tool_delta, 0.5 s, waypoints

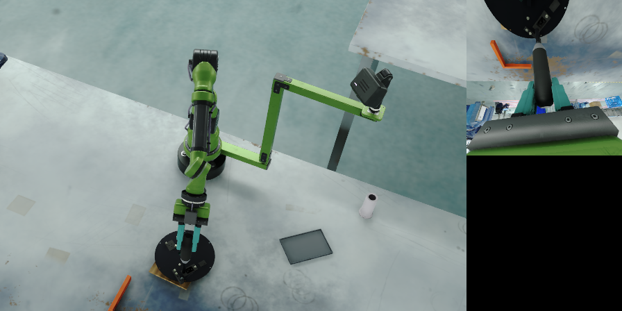R -5 1415 907, -8 83 -56, 100 4 -9, 31. Camera 2383, 6 75 66, 100 -9 0

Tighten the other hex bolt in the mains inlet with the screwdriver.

R506492502497498503469
